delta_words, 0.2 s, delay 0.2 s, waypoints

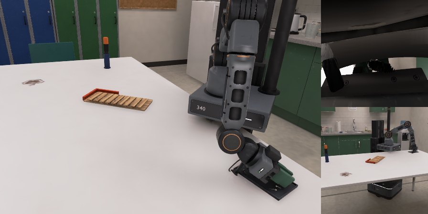R 360 440 529, 83 50 -24, 28 1 96, 13. Base. Camera 469, 1 41 91, 100 -3 0

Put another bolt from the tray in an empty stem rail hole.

R down 2 cw 1 B500500500
